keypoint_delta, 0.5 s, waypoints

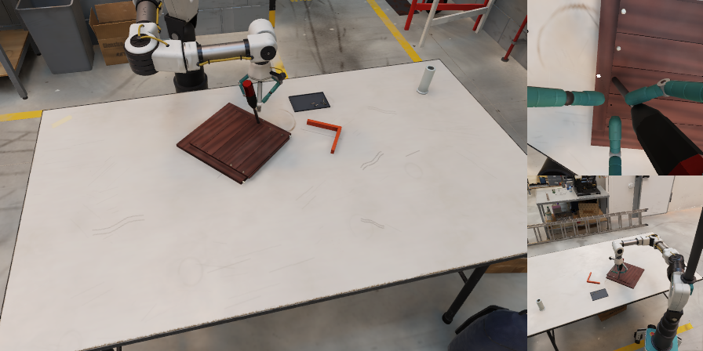R -10 934 1131, -4 100 0, -86 -3 -51, 27, tips 0 -20 167, 17 10 167, -17 10 168. Base. Camera 1783, 1 76 66, 100 -1 0

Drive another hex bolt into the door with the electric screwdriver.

R500493500518501511483500491t500489506i510506506m490506506
